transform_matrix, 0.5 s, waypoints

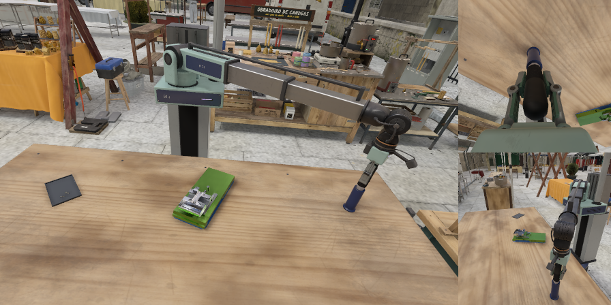R 627 766 165, 2 -3 -100, 69 -72 3, 32. Base. Camera 1277 225 686, -82 4 -57, -1 100 8
matrix: 0.723 0.690 0.021 0.627 0.690 -0.723 -0.027 0.766 -0.003 0.034 -0.999 0.165; gripper: 0.032
base: 0.000 0.000 0.000

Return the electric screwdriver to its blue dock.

matrix: 0.723 0.690 0.021 0.627 0.690 -0.723 -0.018 0.766 0.002 0.027 -1.000 0.165; gripper: 0.055
